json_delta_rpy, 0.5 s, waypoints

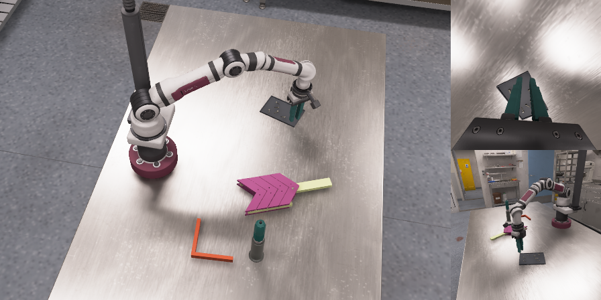R 470 261 44, -4 0 -100, -79 -61 3, 15. Camera 445 -1022 1514, -11 59 -80, 98 19 1

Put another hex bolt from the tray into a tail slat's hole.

{"arm": {"position": {"x": -2.4, "y": 31.0, "z": -8.7}, "rotation": {"roll": 9.1, "pitch": 4.8, "yaw": 1.5}}}
